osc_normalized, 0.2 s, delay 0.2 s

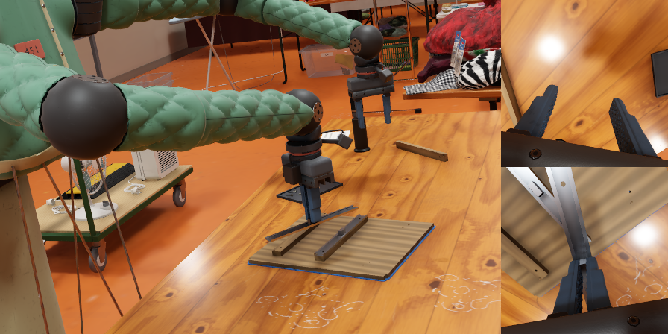R 702 17 108, 0 0 -100, 80 -60 0, 7. L 693 584 140, -1 1 -100, -86 -51 0, 60. Camera 1191 -1273 635, -41 87 -29, 91 38 -15

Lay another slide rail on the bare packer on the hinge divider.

[-0.128, 0.259, 0.003, -0.005, 0.001, 0.180, 1.00, 0.035, 0.284, 0.015, 0.001, 0.002, 0.133, -0.09]
